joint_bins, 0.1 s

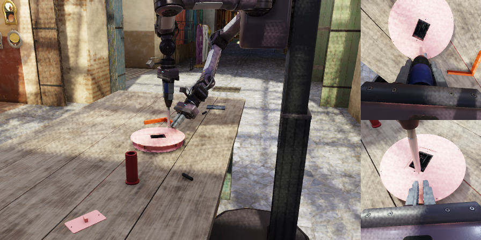R joints 51 26 -118 89 14 -19 -119, 406 78 825, 41 67 -62, 86 -52 0, 9. L joints 89 32 -109 105 -71 -6 29, 423 113 969, -1 0 -100, 73 -69 0, 37. Torso joints 859. Base. Camera 19 1380 1273, 25 -92 -30, -96 -27 1

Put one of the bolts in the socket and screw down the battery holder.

130 125 130 126 118 126 132 22 127 130 128 123 129 128 129 0 128 128 128 128
